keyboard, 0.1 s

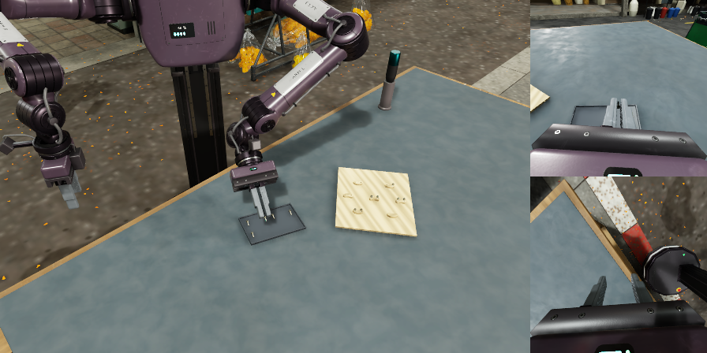R -426 616 686, 0 100 0, -23 0 97, 44. L -7 710 724, 26 52 -81, -96 4 -29, 6. Base. Camera 772, 0 64 77, 100 1 0

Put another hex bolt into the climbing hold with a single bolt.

L> d13 r3 w5 i3 e2 l3 x6
